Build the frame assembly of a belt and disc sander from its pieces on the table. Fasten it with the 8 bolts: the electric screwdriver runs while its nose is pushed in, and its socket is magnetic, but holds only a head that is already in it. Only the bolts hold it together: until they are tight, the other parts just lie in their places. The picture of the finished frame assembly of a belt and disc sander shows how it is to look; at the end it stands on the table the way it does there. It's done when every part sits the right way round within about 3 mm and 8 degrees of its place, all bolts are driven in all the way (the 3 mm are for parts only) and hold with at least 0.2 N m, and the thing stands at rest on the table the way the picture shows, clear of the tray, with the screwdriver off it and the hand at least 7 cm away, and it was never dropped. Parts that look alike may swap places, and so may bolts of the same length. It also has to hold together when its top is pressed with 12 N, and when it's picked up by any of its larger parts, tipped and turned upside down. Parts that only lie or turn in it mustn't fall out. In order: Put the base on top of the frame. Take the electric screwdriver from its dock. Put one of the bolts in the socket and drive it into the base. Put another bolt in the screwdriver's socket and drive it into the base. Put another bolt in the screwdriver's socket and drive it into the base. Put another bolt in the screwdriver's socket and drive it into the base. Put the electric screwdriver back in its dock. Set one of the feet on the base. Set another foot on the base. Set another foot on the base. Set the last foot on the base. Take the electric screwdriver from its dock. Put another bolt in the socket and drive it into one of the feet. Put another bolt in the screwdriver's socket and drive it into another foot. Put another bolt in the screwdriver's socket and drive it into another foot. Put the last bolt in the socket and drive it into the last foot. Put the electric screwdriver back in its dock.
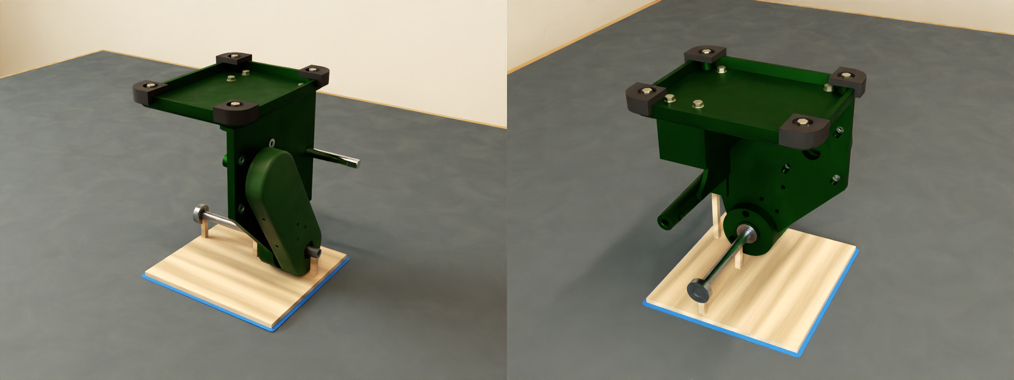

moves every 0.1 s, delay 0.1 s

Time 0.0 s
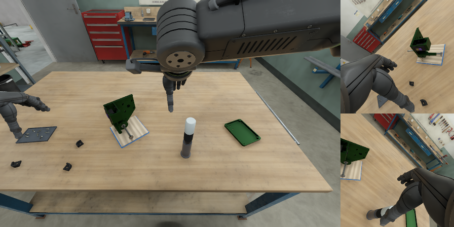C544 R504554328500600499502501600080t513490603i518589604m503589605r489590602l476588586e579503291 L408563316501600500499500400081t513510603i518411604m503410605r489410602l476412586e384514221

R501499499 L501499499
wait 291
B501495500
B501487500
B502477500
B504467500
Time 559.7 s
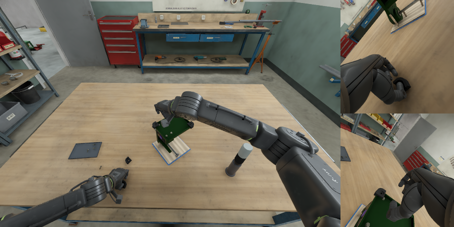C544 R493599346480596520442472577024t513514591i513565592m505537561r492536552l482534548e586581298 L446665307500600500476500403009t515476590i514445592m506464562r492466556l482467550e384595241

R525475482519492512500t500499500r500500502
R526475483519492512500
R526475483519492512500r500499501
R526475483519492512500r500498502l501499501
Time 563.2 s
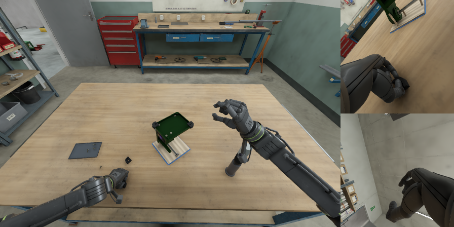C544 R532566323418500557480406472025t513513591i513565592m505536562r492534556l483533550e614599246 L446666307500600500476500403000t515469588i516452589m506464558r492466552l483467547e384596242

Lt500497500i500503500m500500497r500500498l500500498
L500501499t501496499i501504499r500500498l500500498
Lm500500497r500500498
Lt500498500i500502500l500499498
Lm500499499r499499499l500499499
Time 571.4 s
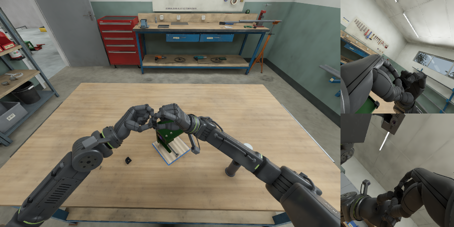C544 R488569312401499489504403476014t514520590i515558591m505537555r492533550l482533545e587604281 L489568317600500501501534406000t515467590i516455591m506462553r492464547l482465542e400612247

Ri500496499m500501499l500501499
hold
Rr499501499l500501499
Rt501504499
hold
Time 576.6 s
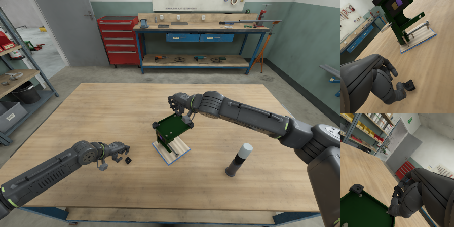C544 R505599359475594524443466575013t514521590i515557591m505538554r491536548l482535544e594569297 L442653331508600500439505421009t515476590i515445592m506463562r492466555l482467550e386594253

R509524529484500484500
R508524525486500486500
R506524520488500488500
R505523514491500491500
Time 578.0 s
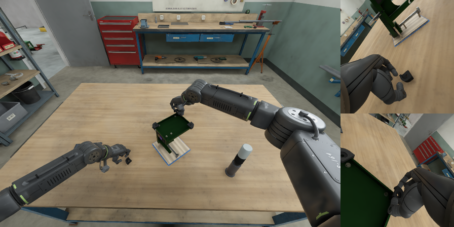C544 R509616371500600499439501579013t514521590i515557591m505538554r491536548l482535544e579567304 L441658332500600499435500424009t515476590i515445592m506463562r492466555l482467550e387595254

hold
R501499499
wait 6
R501501499501500500500
R501503499502500499500
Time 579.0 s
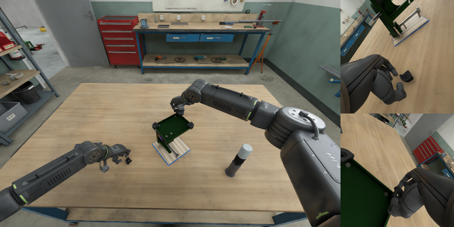C544 R509616371500600499439501579013t514521590i514557591m505538554r491536548l482535544e579567304 L441658332500600499435500424009t515476590i515445592m506463562r492466555l482467550e387595254

R501506499503500498500
R500507498503500498500
R500506498
R500505497
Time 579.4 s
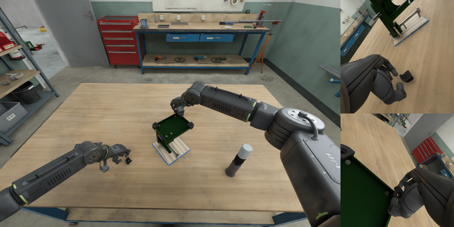C544 R509618372502600502439500579013t514521590i514557591m505538554r491536548l482535544e579568304 L441658332500600499435500424009t515476590i515445592m506463562r492466555l482467550e387595254

R501503496
R501502495
R501501495
hold
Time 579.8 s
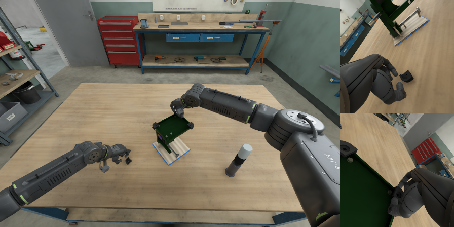C544 R509619371503600503439500579013t514521590i514557591m505538554r491536548l482535544e580568304 L441658332500600499435500424009t515476590i515445592m506463562r492466555l482467550e387595254

R501501497
hold
hold
Rt500502500
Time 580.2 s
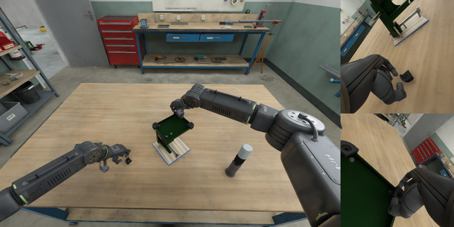C544 R509619370502600503439499579013t514522590i514557591m505538554r491536548l482535544e580568304 L441658332500600499435500424009t515476590i515445592m506463562r492466555l482467550e387595254

hold
hold
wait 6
L502501498
L505505497501500500500
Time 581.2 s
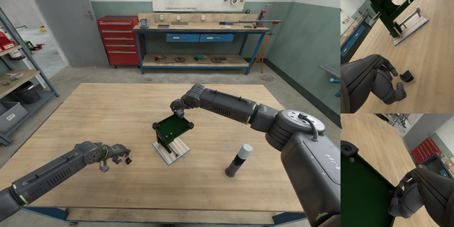C544 R509619370502600502439500579013t513522590i514557591m505538554r491536548l482535544e580568304 L441658332500600499435500424009t515476590i515445592m506463562r492466555l482467550e388595254

Ri501497499 L508509495501499500500
Rt500501500i500499500 L509514494
R501498497t500499500i500501500 L508516494501499500500
R501494498t500498500i500501500 L505514496
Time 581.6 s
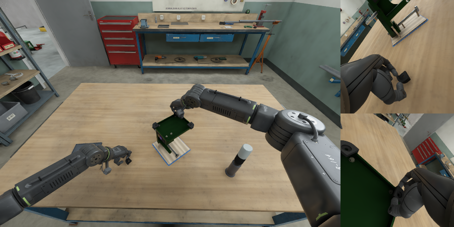C544 R509619370502600502439500579014t513522591i514558591m505538554r491536548l482535544e580568304 L443662331501600500436500423009t515476590i515445592m506463562r492466555l482467550e389598253

R502487498501500500500t500499500 L503511498
R502477496502500501500t500498500
R504470492505499503500t499496500i499503500
R506467487508497506500t500494500i499505500m500499504r500498502l500500501
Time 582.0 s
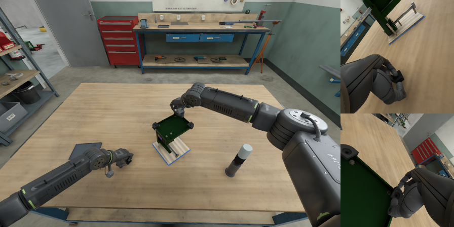C544 R509615370502600504439498579016t513520590i514559591m505538554r491536548l482535544e583566303 L444666330501600501436501423009t515476590i515445592m506463562r492466555l482467550e390599253

R508468482512495509500i499505500m500499506r500499504l500498504
R511470476515493511500m500499506e540499479
R513471473517492513500t500498500i500502500m500500504r500500503l500500503
R514472471517492514500l500500501
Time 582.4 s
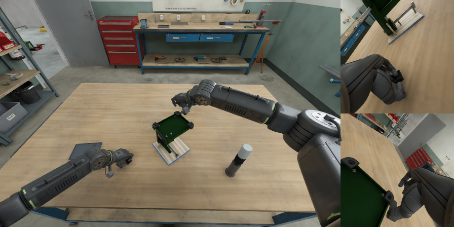C544 R512604364491598518435481574023t513514591i513564591m505536560r491535552l482533548e595565297 L444666330501600501436501423009t515476590i515445592m506463562r492466555l482467550e390600253

R514472471518491515500r500500502l500500501
R515472471518491515500m500500501l501499502
R515473470518491515500r500500502 L500500499
R514473470518492514500
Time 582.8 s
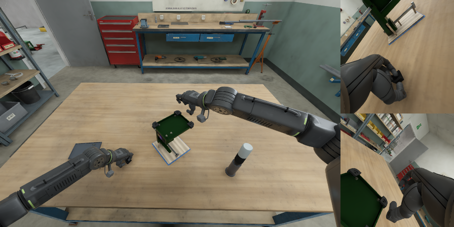C544 R516593356473589536434455561025t513513591i513565591m505536562r491535554l482533549e608567286 L443665331501600501436501423009t515476590i515445592m506463562r492466555l482467550e390599253

R513474471518492514500
R513475473518492514500r500499501
R513477474519491514500
R513480474519491515500
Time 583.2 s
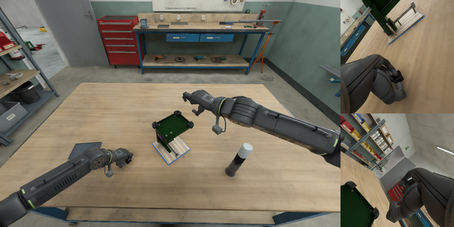C544 R519584347456574551439434543025t513513590i513565591m505536562r491534556l482533550e617571274 L443665331501600501436501423009t515476590i515445592m506463562r492466555l482467550e390599253

R513483473519491515500
R513485474518491515500
R514486475518492514500
R515486475519492514500
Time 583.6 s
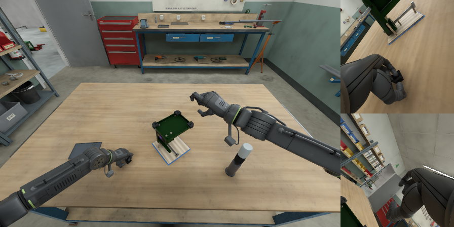C544 R523577339439553559448417521025t513513590i513565591m505536562r491533556l482533550e620579262 L443665331501600501436501423009t515476590i515445592m506463562r492466555l482467550e390599253

R515487475519492514500
R515487474519492515500
R514488475519492515500
R513488476519492515500
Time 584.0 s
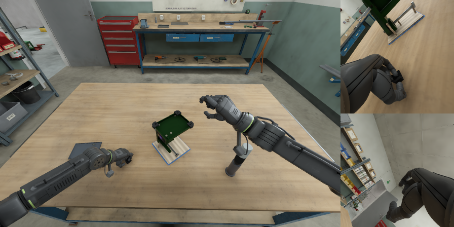C544 R528572331427529562461408498025t513513590i513565591m505536562r491533556l482533550e620587252 L443665331501600501436501423009t515476590i515445592m506463562r492466555l482467550e390599253

R512489478518493514500
R510490480515494512500
R509492484512495510500
hold
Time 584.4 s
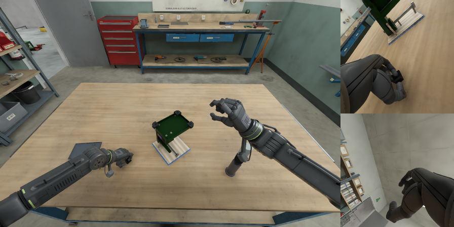C544 R531567324419506559476406477025t513513590i513565591m505536562r491533556l482533550e619591248 L443665331501600501436501423009t515476590i515445592m506463562r492466555l482467550e390599253

R503498495
hold
hold
hold
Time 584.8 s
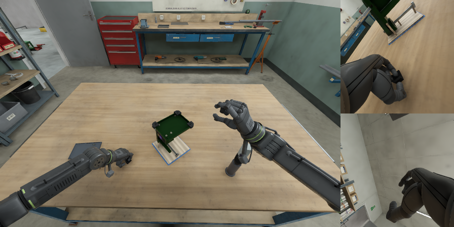C544 R532566323418500557481406473025t513513590i513565591m505536562r491533556l482533550e619592248 L443665331500600501436501423009t515476590i515445592m506463562r492466555l482467550e390599253

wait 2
L500501499
Li500501500
L500502499t500497499i500503499m500500499r500500499l500500499
L500503499t500494498i501506498m500500497r500500497l500500498
L500502499t500493498i501506498l501500498
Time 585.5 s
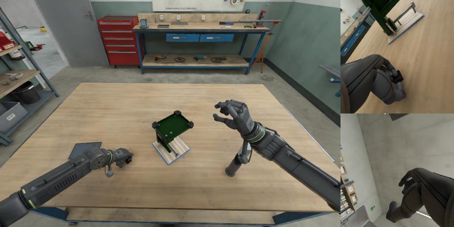C544 R532566323418500557481406473025t513513590i513565591m505536562r491533556l482533550e618592248 L443665331501600501436501423007t515475590i515447591m506463562r492466555l482467550e390599254

Lt500496499i500503499m500500497l501500498
Lt500497499i500503499m500500497r500500498l501500498
Lt500498499r500500498l500500498
Lt500497499i500504499m500500497r500500498l500500498
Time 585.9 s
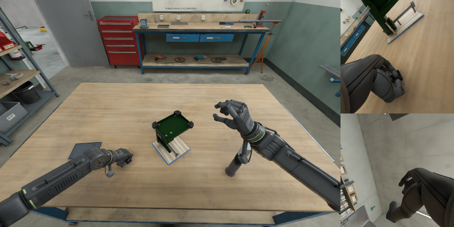C544 R532566323418500557481406473025t513513590i513565591m505536562r491533556l482533550e618592248 L443666331501600501436501423000t515469588i516452589m506463557r492466551l483467547e390599254

L500501499t500497500r500500498l500500498
Lt500497500i500503500m500500497r500500498
Lr500500498l500499498
L500502499i500502501r500499498
Lt501496499i501503500m500499499
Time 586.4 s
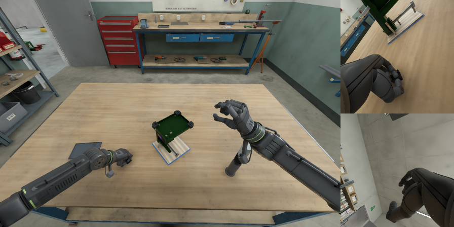C544 R532566323418500557481406473025t513513590i513565591m505536562r491533556l482533550e618592248 L443666331501600501436501423000t515468589i516453589m506463554r492466548l482466544e390599254

L500502499l500499499
L500501499t501495498i501504499m500499499r499499499
Li500504499
L500502499
Lr500499499
hold
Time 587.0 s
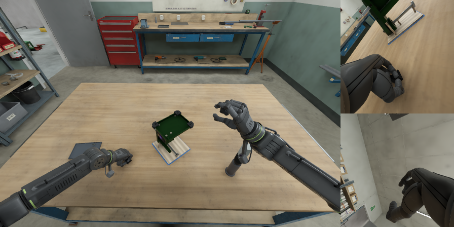C544 R532566323418500557481406473025t513513590i513565591m505536562r491533556l482533550e618592248 L443665331501600501436501423000t515468589i516454590m506462553r491465547l482465543e390599254

hold
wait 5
R494497500501497500500 L500497499
R486494500501493500500 L501490498
R477491501500489500500 L504479498499499500500t501494498
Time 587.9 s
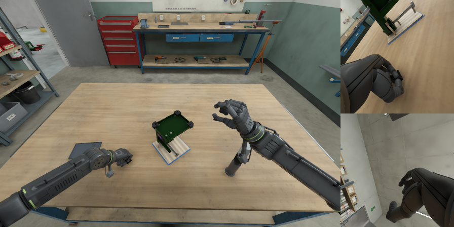C544 R530566323416500555482406472025t513513590i513565591m505536562r491533556l482533550e618592250 L443665331500600501436501423000t515468589i516454590m506462553r492464547l482465543e390599254

R471489501500486500500 L507468498499498498500i501505498
R465489501500482500500 L512458496499497496500
R460491501500480499500 L516451495498497495500t501494497
R456496502500478499500 L521445493497496493500
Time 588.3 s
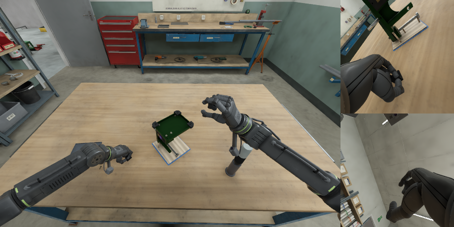C544 R519562323408499538488406469025t513513590i513565591m505536562r491533556l482533550e612594262 L447652330504600499438502421000t515468590i516454591m506462553r492464547l482465543e387595253

R455501502500478499500 L523441492497495492500i501506497
R457506501500479500500 L524440491497495492500
R460510500500480500500 L523440491497495492500
R466511499500483499500 L523440491496495491500
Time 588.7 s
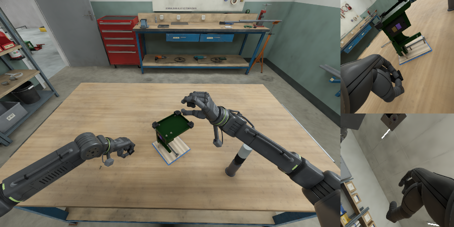C544 R504564323401499514496406467025t513513590i513565591m505536562r491533556l482533550e601595277 L455632327513599497443505418000t515468590i516454591m506462553r492464547l482465543e385592255

R472510499500485499500 L524441490496495491500
R481506499500490499500 L525443491496495490500
L524447491497496489500
L521454493497496486500
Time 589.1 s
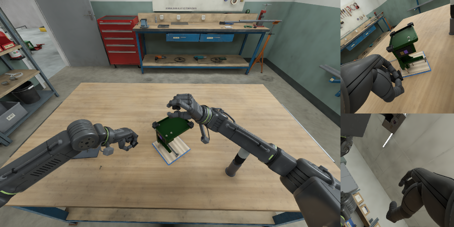C544 R496567323400500500500406466025t513513590i513565591m505536562r491533556l482533550e594595283 L463613324524597494449507414000t515468590i516454591m506462553r492464547l482465543e386589259

L519460494497496483500
L516466495497497480500e502504497
L514471495498497478500
L513475495498497477500
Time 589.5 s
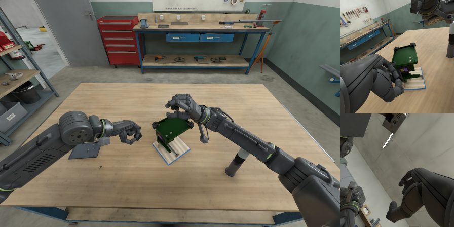C544 R496567322400500500500406466025t513513590i513565591m505536562r491533556l482533550e594595284 L469602323541591492454513412000t515468590i516454591m506462553r492464547l482465543e386590260

L513477495498497476500
L513477495498497476500
L513477495498497476500
L513477494498497477500
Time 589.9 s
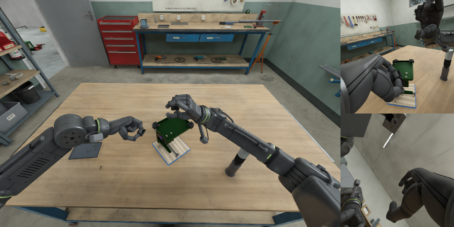C544 R496567322400500500500406466025t513513590i513565591m505536562r491533556l482533550e594596283 L474594322564576492462523410000t515468590i516454591m506462553r492464547l482465543e386592256

L513477493498497477500
L513477493498497477500
L513478494499497477500
L513478494498497477500
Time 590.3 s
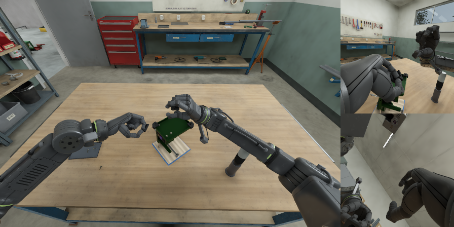C544 R496567322400500500500406466025t513513590i513565591m505536562r491533556l482533550e594596283 L479585320584553494474530408000t515468590i516454591m506462553r492464547l482465543e388598251

L513478494498496477500
L513478494498496476500
L514478494498497476500
L513478494499497477500
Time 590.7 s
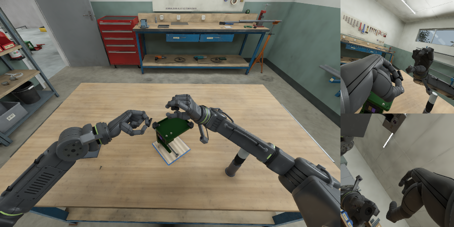C544 R496567322400500500500406466025t513513590i513565591m505536562r491533556l482533550e594596283 L484577318596528496487534407000t515468590i516454591m506462553r492464547l482465543e394606248

L513480494499497478500
L512482495499497481500
L510484496498498484500
L507488497499499489500
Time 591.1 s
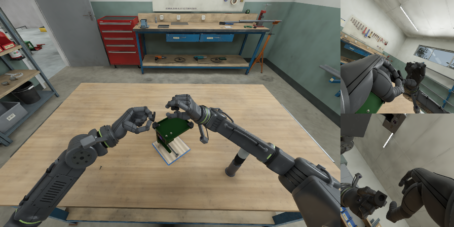C544 R496567323400500500500406466025t513513590i513565591m505536562r491533556l482533550e594596284 L488570317600506499497534406000t515468590i516454591m506462553r492464547l482465543e403614246

Lt500494498
L502497498500500497500
hold
R500500498 Li501506496
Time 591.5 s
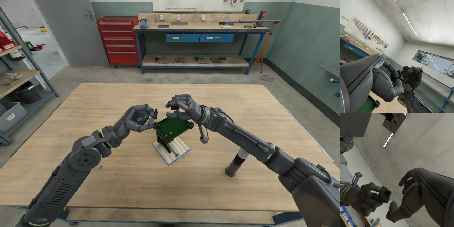C544 R496567323400500500500406466025t513513590i513565591m505536562r491533556l482533550e594596284 L489568317600500500500534406000t515467590i516454591m506462553r492464547l482465543e405616246

L500500499
hold
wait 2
Lt501495497
hold
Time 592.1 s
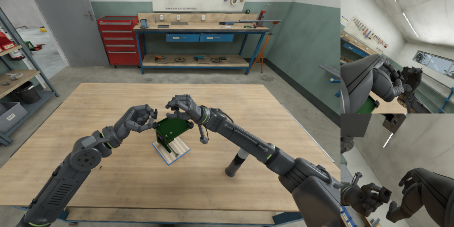C544 R496567322400500500500406466025t513513590i513565591m505536562r491533556l482533550e594596283 L489569317600500500500534406000t515467590i516454591m506462553r492464547l482465543e405616246

hold
hold
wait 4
R497500498501500501500
R493501496502502503500
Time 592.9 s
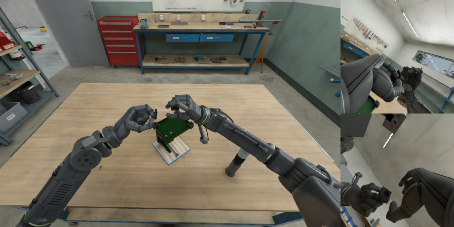C544 R496567322400500500500406466025t513513590i513565591m505536562r491533556l482533550e594596283 L489569317600500500500534406000t515468590i516454591m506462553r492464547l482465543e405616246

R487502494503503504500
R483503493504504504500
R482503494504504504500i500499500
R484501496
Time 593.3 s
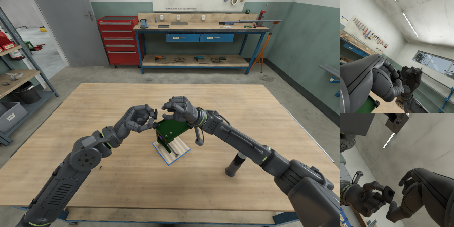C544 R492568321400496503503407463025t513513590i513565591m505536562r491533556l482533550e590599283 L489569317600500500500534406000t515468590i516454591m506462553r492464547l482465543e405616246

R488500498t501503500i500498500
R492499499t500503500i500497500m500500499r500500499l500500499
Rt500504499i500496499m500500497r500500497l500500498
Rt500504499i500496499
